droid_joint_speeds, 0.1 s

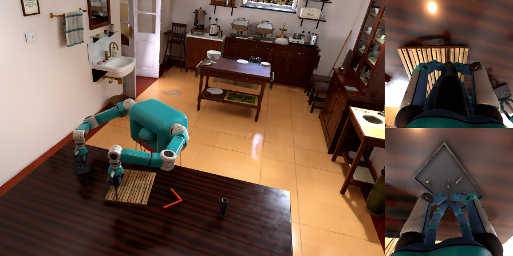R joints 61 39 -44 88 67 -104 151, 517 -204 809, 0 1 -100, -17 -98 -1, 12, tips 0 -12 123, 12 0 123, 0 13 123, -12 0 123. L joints 82 53 -59 82 -89 98 40, 543 250 924, 0 -3 -100, 99 -11 1, 22, tips 0 20 123, 19 0 122, 0 -16 122, -16 0 122. Torso joints 347. Base. Camera 1261 1415 2069, -66 -57 -49, -69 72 8

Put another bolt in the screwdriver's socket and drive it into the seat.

[0.00, 0.00, 0.00, 0.00, 0.00, 0.00, 0.00, 0.90, 0.000, 0.000, 0.000, 0.000, 0.000, 0.000, 0.000, 0.000, 0.000, 0.000, 0.000, 0.000, -0.02, -0.03, -0.01, -0.02, -0.02, -0.03, 0.00, 0.94, 0.000, 0.000, 0.000, 0.000, 0.000, 0.000, 0.000, 0.000, 0.000, 0.000, 0.000, 0.000, 0.000, 0.000, 0.000, 0.00]
